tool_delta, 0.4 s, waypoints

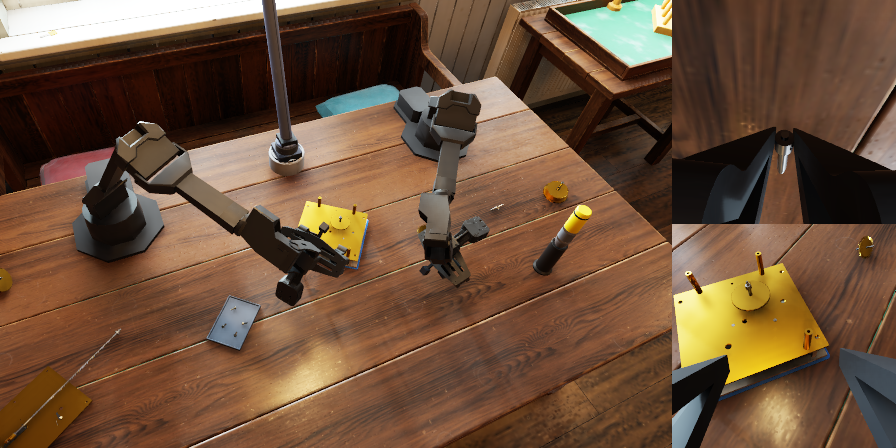R 46 866 622, 38 68 63, 86 0 -51, 60. L 342 973 643, 37 90 23, -47 -3 88, 9. Camera 1001, 6 78 62, 100 -7 0

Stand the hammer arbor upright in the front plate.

R500500500500500500501 L510533453495526519496
